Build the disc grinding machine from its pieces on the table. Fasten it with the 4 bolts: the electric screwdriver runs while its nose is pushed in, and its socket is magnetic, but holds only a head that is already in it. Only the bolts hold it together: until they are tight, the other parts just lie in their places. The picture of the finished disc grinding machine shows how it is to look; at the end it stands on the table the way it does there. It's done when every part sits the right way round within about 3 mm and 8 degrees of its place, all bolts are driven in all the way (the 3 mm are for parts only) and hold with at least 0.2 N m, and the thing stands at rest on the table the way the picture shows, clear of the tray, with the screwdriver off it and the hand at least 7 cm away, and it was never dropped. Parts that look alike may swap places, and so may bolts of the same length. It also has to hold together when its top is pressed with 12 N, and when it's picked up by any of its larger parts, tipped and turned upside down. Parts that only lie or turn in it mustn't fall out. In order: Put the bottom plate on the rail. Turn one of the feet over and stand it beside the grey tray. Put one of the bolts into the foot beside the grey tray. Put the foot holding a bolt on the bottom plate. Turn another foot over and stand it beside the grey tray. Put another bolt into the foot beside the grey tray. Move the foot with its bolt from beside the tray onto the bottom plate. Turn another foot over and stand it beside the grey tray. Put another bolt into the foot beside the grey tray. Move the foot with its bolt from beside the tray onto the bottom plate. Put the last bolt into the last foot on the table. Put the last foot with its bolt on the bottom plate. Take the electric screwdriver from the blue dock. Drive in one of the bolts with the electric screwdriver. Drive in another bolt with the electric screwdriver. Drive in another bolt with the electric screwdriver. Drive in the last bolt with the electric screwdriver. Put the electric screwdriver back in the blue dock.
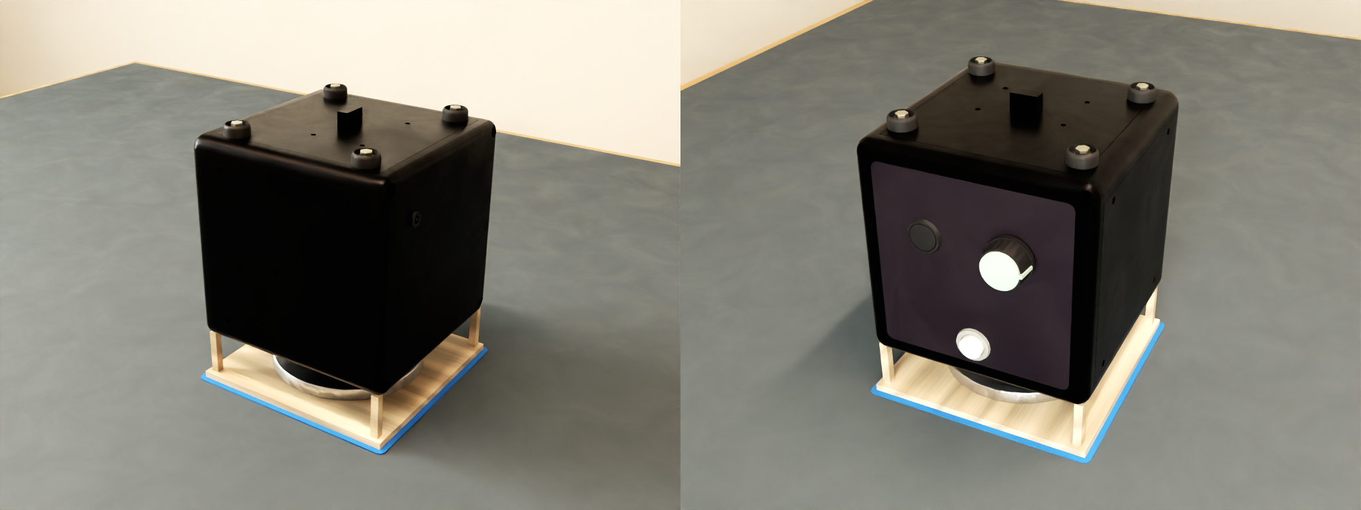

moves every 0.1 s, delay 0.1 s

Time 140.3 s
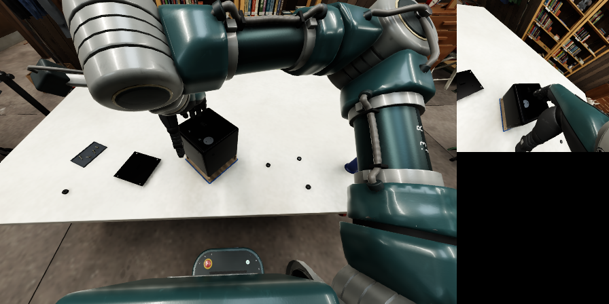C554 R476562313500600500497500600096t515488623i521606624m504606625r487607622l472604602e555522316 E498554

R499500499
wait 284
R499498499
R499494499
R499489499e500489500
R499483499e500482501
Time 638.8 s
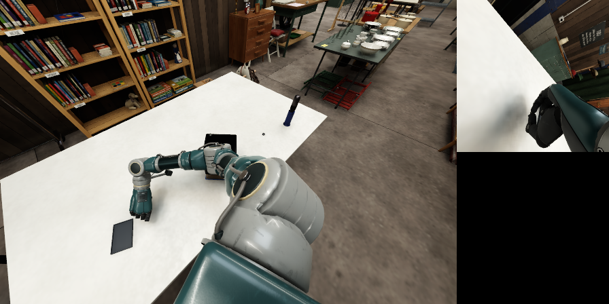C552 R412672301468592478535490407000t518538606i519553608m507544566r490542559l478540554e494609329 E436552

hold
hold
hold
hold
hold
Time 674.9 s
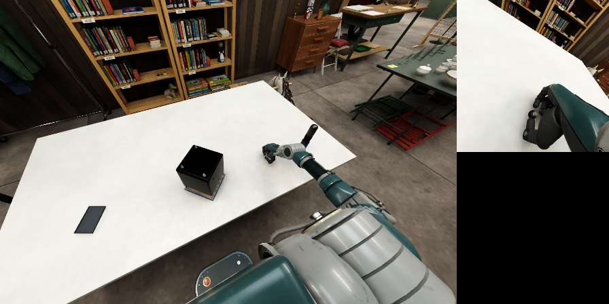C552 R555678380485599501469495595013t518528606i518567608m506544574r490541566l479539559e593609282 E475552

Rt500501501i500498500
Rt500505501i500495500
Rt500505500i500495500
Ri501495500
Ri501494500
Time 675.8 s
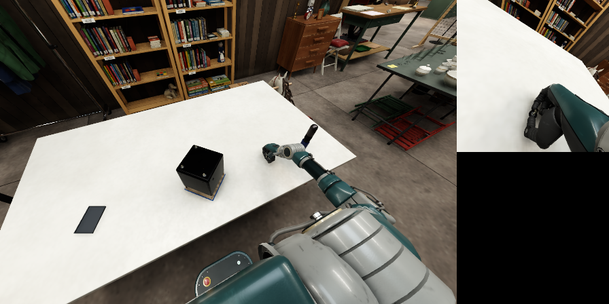C552 R555678380485599501469495595005t518531607i518560609m506544574r490541566l479539559e593609282 E475552

Rt500502499i500497499r500500498
Rt500502500m500500498
Rr500500499
hold
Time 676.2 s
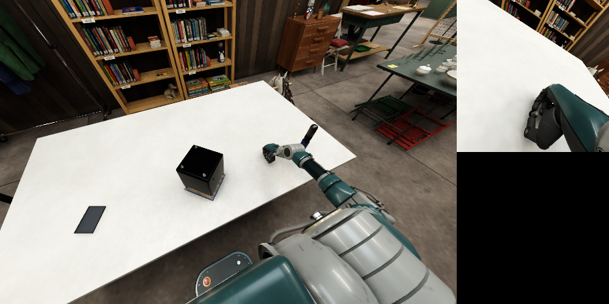C552 R555679380485599501469495595006t518531606i518560608m506544572r490541564l479539557e593609282 E475552

hold
hold
R500497499
R500493499
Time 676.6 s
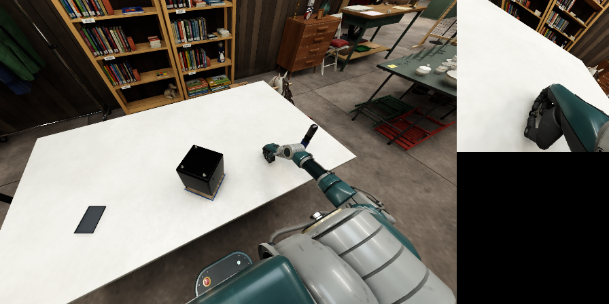C552 R555678380485599501469495595005t518531606i518560608m506544571r490540563l479539557e593609282 E475552

R500490499
R499490499
R499492499
R499494499
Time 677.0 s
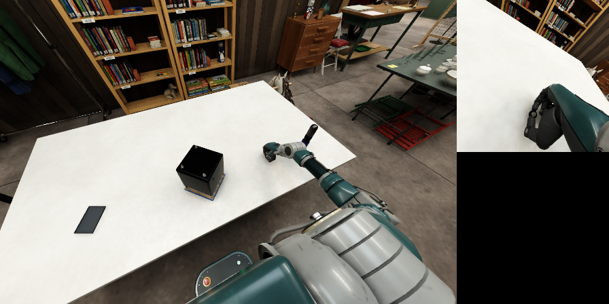C552 R555676380486599501469495595005t518531607i518560608m506544571r490540563l479539557e594608281 E475552

R500496499
hold
hold
R499499498
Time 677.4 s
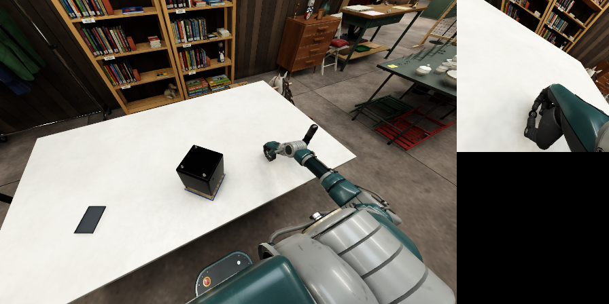C552 R555674380485599501469495595005t518531607i518560608m506544571r490540563l479539557e595607281 E475552

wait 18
R498497498
R494490496500497500500
R490483494500493500500
R486479493500490500500
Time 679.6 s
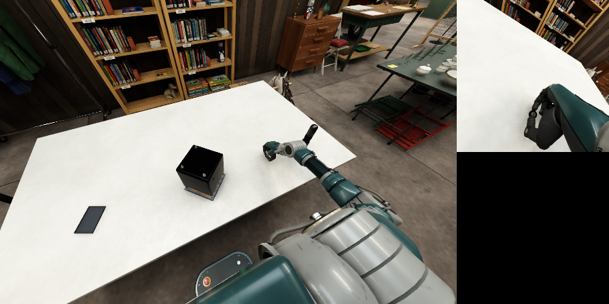C552 R554673380485599500468495595005t518531607i518560608m506544571r490540563l479539557e595606281 E475552

R484479492500489500500
R483479492500489501500
R484479492500489501500
R483479492500489500500
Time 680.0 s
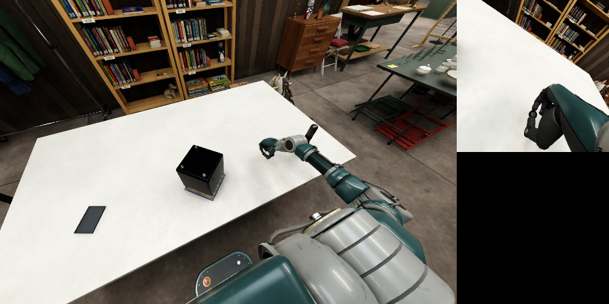C552 R549665378486599499456495589005t518531607i518560608m506544571r490540563l479539557e599602283 E475552

R483479492500489500500
R483479493500489500500
R483479493500488500500
R483479492500488500500
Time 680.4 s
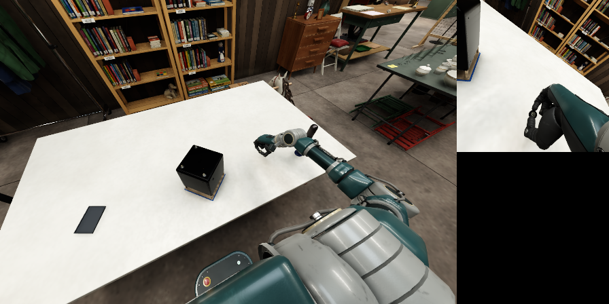C552 R541656374486599496440495580005t518531607i518560608m506544571r490540563l479539557e600598285 E475552

R483479492500489500500
R483479492500489500500
R482480491499489501500
R483480491499489501500
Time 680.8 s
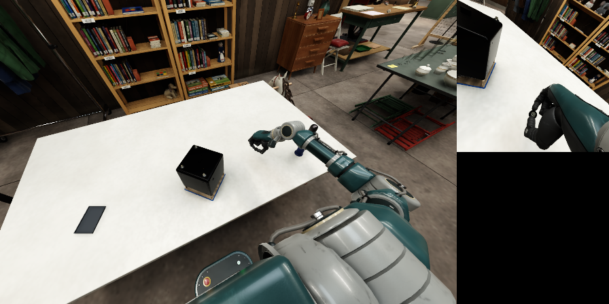C552 R534647371487599494428495569005t518531607i518560608m506544571r490540563l479539557e600596288 E475552

R483480491500488500500
R482481491500488500500
R482481491500489500500
R481481491500489500500
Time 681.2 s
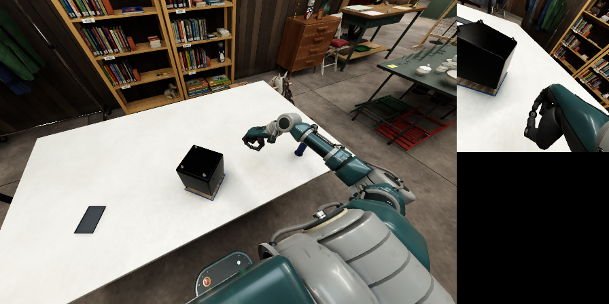C552 R528640368488599492418495557005t518531607i518560608m506544571r490540563l479539557e599594292 E475552

R481481491500488500500
R481482491500488500500
R481483491500488500500
R480484490500488500500
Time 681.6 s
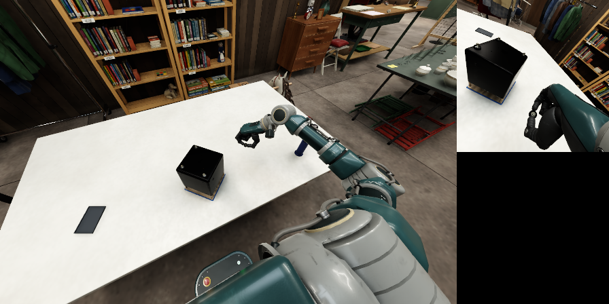C552 R519631365490599490409495541005t518531607i518560608m506544571r490540563l479539557e596594297 E475552

R479485490500488500500
R478487489500488500500
R477489489499488501500
R476492489499488501500
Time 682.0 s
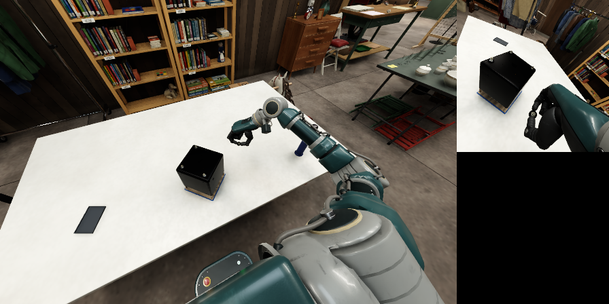C552 R512626361492599488404495526005t518531607i518560608m506544571r490540563l479539557e590595303 E475552

R476495489500488500500
R476497488500489500500
R475499488500489500500
R475500488500489500500
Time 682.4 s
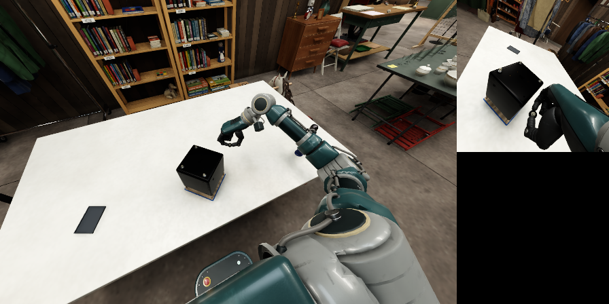C552 R501623357494599486400495507005t518531607i518560608m506544571r490540563l479539557e583598308 E475552

R475500488500489500500
R477502489500488500500
R480505490500488500500
R488508493500491500500
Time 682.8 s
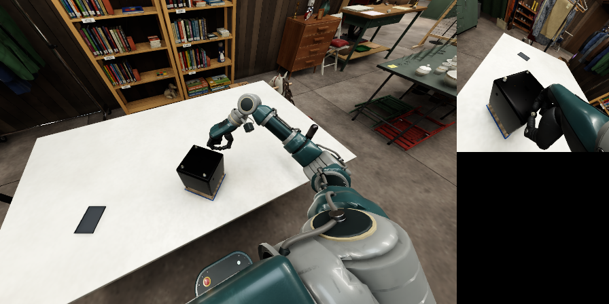C552 R491624352496599485401495490005t518531607i518560608m506544571r490540563l479539557e574600312 E475552

R495509496500494501500
hold
hold
hold
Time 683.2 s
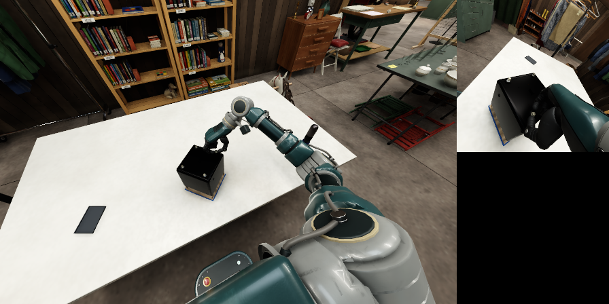C552 R488627351497599485402494480005t518531607i518560608m506544571r490540563l479539557e570601313 E475552

R499500499501500499500
hold
hold
hold
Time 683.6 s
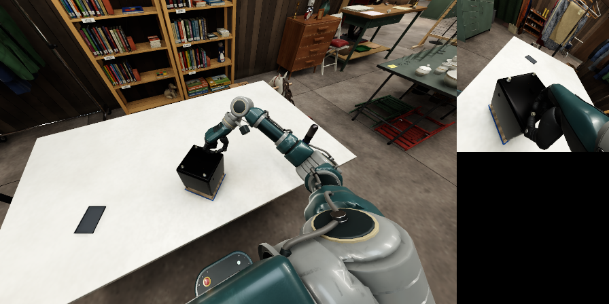C552 R488627351498599485402495480005t518531607i518560608m506544571r490540563l479539557e570601313 E475552

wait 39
R500500498
R501501498
R502502498
R501502499
R500503499
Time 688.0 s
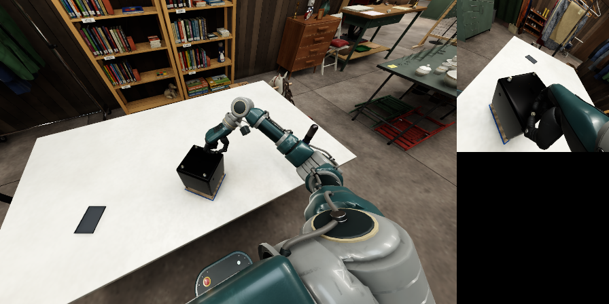C552 R489628350498599485402495480005t518531607i518560608m506544571r490540563l479539557e571602313 E475552

R499505500
R499506500
R499506500
R499505499
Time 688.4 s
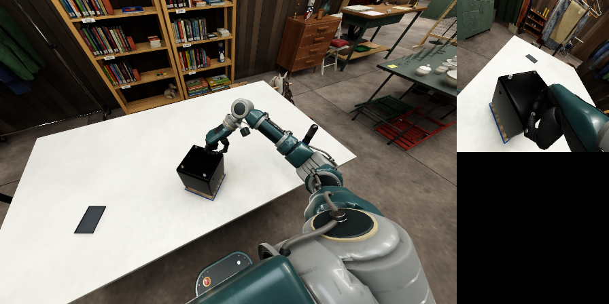C552 R489630351498599485402495480005t518531607i518560608m506544571r490540563l479539557e571602313 E475552

R499502499
R499500500
hold
Rt499501499
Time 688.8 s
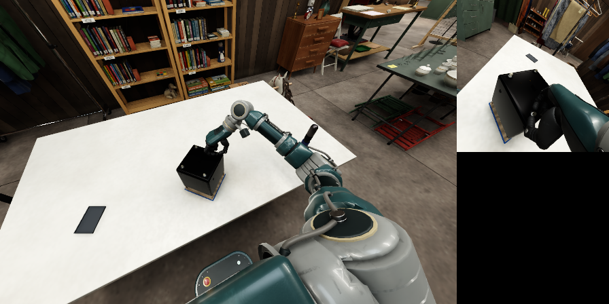C552 R488631351498599485402495480005t518531607i518560608m506544571r490540563l479539557e570603313 E475552

R500499498
R500499497
hold
hold
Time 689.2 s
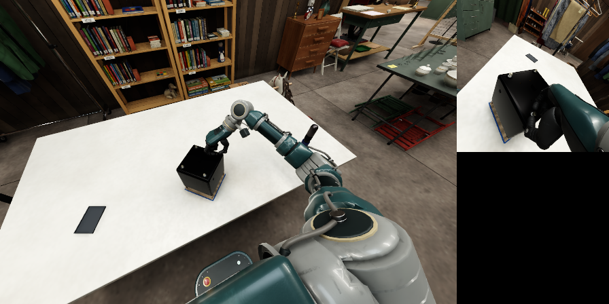C552 R488631351498599485402495480005t517531607i518559608m506544571r490541563l479539557e570602312 E475552

hold
hold
hold
hold
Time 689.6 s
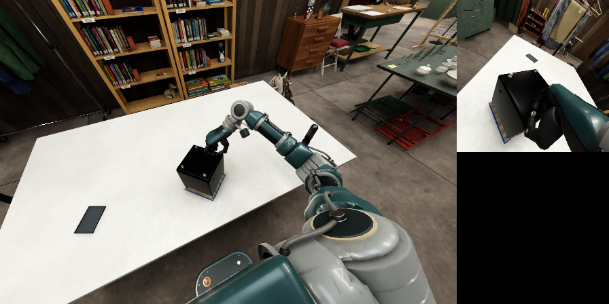C552 R488631351498599485402495480005t517531607i518559608m506544571r490541563l479539557e570603312 E475552

hold
hold
hold
hold
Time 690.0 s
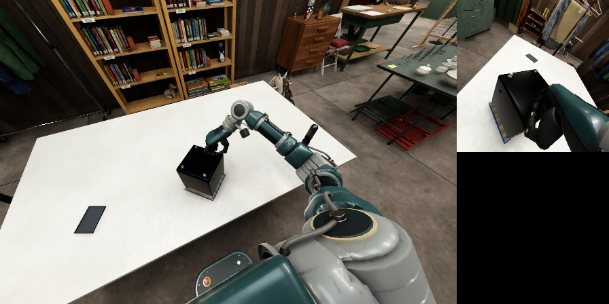C552 R488631351498599485402495480005t517531607i518559608m506544571r490541563l479539557e570603312 E475552

hold
hold
hold
hold
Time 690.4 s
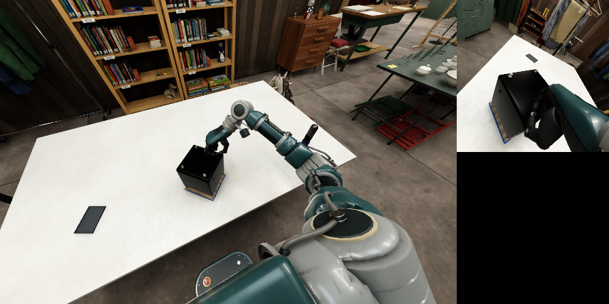C552 R488631351498599485402495480005t517531607i518559608m506544571r490541563l479539557e570603312 E475552

hold
hold
hold
hold
hold
